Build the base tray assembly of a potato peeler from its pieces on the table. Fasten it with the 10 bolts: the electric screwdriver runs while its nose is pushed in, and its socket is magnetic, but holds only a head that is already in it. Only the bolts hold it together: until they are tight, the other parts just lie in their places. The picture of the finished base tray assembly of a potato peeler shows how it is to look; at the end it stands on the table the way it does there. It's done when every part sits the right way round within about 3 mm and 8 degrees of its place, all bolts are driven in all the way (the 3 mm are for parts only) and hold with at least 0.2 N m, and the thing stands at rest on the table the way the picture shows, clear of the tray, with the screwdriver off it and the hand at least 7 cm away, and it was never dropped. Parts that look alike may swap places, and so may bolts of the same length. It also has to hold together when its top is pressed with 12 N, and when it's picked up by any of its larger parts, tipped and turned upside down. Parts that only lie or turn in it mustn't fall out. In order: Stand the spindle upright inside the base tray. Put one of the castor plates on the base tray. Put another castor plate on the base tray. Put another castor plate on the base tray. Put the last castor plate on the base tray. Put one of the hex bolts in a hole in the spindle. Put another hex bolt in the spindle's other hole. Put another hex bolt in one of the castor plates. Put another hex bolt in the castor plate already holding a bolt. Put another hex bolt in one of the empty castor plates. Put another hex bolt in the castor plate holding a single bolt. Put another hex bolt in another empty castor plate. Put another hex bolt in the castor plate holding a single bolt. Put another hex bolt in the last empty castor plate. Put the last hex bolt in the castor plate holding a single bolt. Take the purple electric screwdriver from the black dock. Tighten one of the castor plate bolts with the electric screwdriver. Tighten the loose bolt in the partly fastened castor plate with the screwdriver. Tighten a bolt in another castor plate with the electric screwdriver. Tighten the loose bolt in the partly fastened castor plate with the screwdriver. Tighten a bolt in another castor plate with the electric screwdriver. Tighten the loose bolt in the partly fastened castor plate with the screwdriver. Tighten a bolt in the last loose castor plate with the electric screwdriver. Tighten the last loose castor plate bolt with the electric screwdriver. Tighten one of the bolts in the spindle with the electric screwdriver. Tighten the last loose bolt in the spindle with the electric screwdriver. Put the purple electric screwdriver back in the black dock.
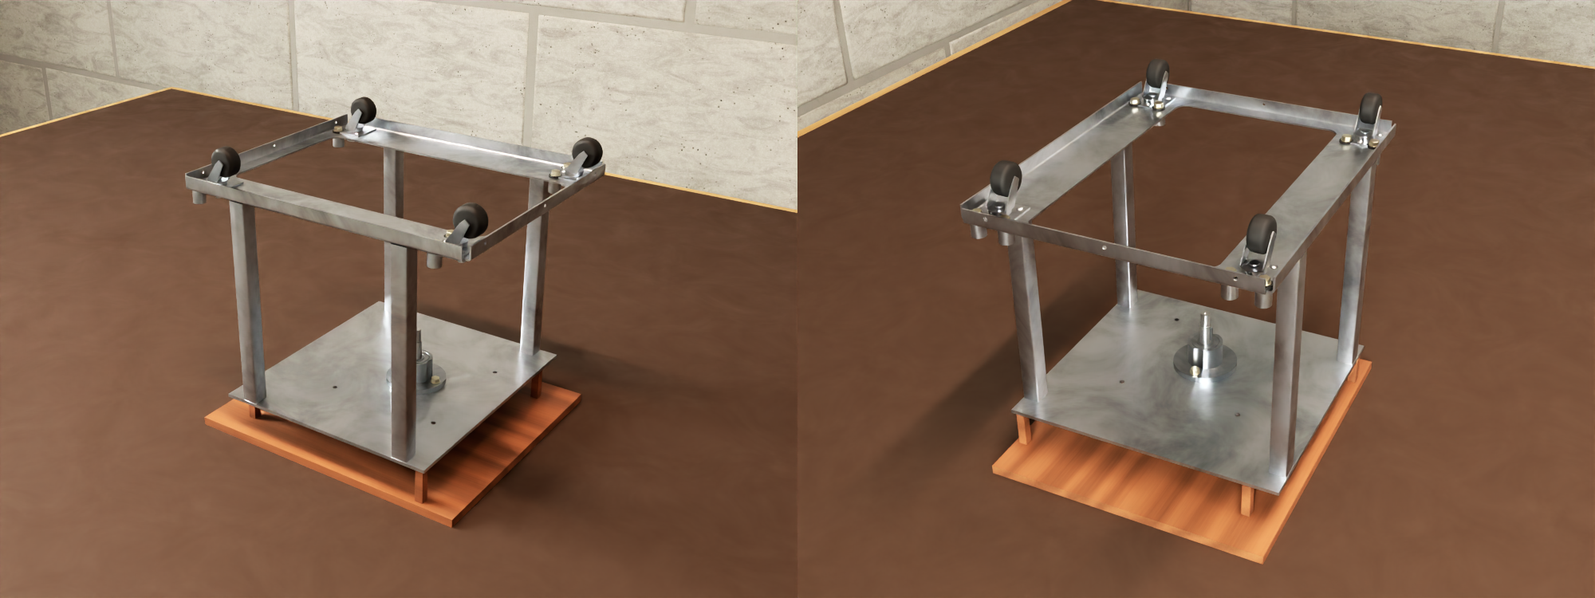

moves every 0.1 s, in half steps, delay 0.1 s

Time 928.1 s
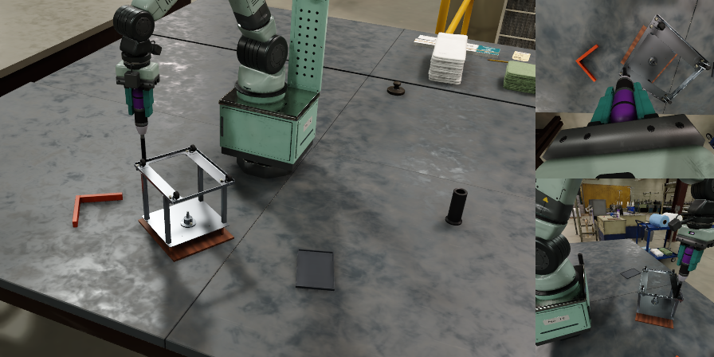C532 R426675605500600500598500481033e476581659

hold
R497498500
hold
R497500500
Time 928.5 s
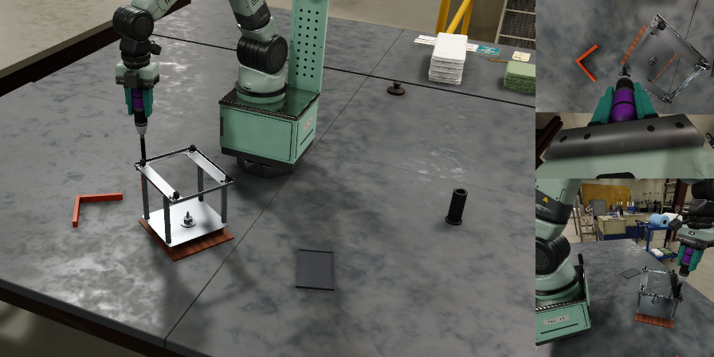C532 R426675605500600500598500481033e476581659

R496498501
hold
hold
hold
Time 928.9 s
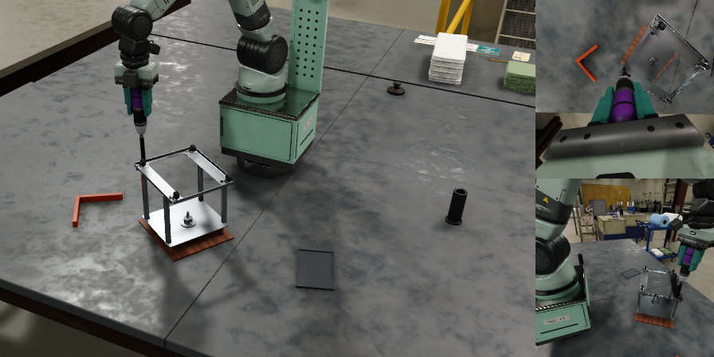C532 R426675605501600500598499481033e475581659

hold
hold
hold
hold
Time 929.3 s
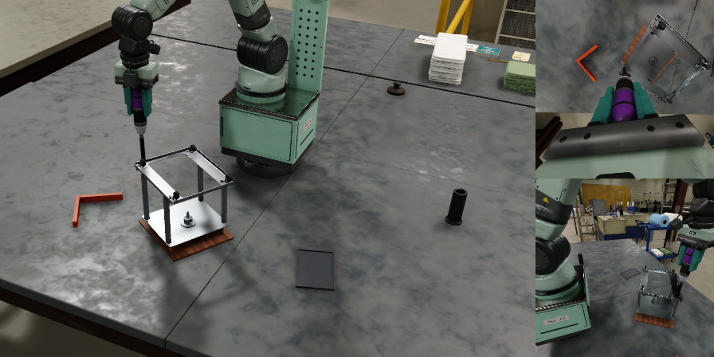C532 R426675605501600500598499481033e475581659

hold
hold
hold
hold
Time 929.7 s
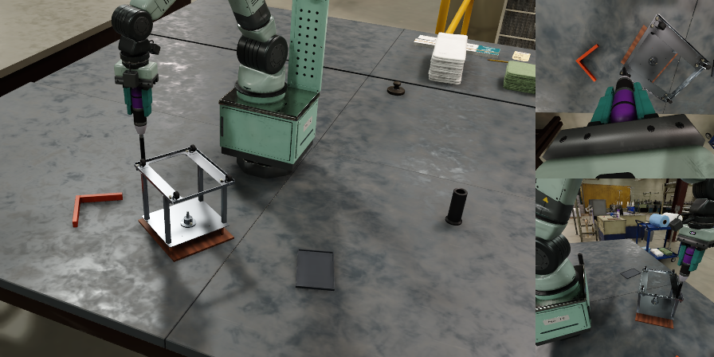C532 R426675605501600500598499481033e475581659

hold
hold
R500498500
R500492500
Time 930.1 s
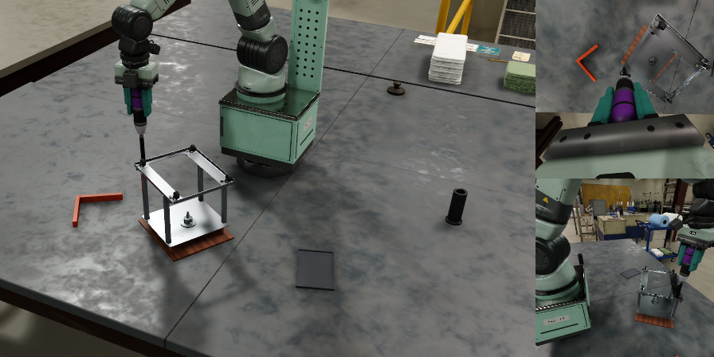C532 R426675605501600500598499481033e475581659

R500486500
R500474497
R498464494
R499468491
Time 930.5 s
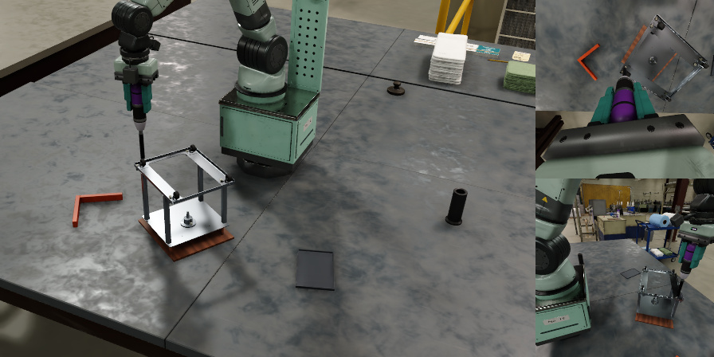C532 R426671604500600500598500481033e476580660

R499480488
R501490492
hold
R500498500
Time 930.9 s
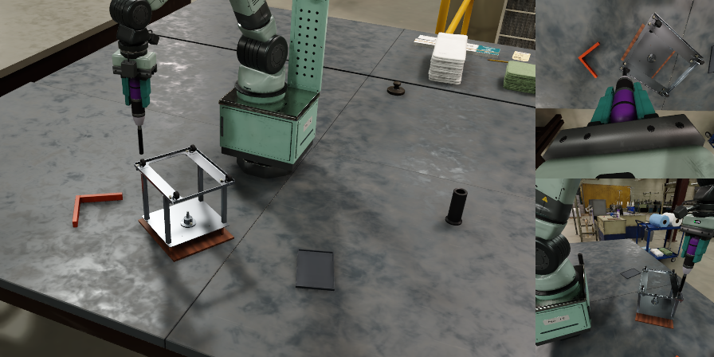C532 R425667603500600500598500481033e476580660

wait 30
R501500502
R503506505
R504510509
R505510511
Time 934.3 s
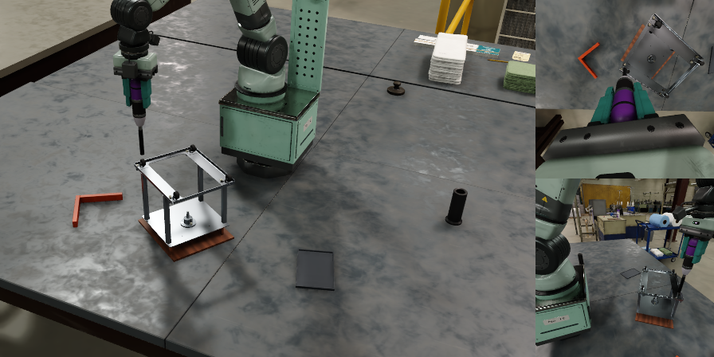C532 R426668603500600500598500481033e477580660

R504512509
R501512504
R501510502
R500510500
